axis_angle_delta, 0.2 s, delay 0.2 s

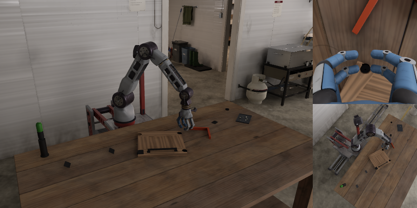R 732 273 34, 1 0 -100, 100 5 1, 24, tips 18 -20 130, 18 20 131, -18 20 130, -18 -21 130. Base. Camera 2031 -683 881, -81 45 -38, 49 87 0

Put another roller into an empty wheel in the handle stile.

position: -1.3 3.5 0.4; rotation: 0.00 0.00 1.00 38.6; gripper: 1.7; thumb: 0.0 0.3 0.0; index: 0.0 -0.5 -0.1; middle: 0.0 -0.4 0.0; ring: 0.0 0.5 -0.1
base: 0.0 0.0 0.0
